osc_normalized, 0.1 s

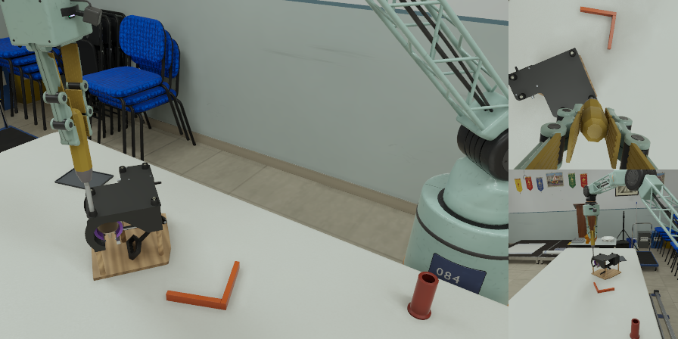R 668 -671 1127, 0 3 -100, 92 39 2, 31. Base. Camera 1096 10 1461, -73 -47 -49, -55 83 2

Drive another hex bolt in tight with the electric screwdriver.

[-0.001, -0.001, -0.004, 0.000, 0.000, 0.000, 1.00, 0.000, 0.000, 0.000]
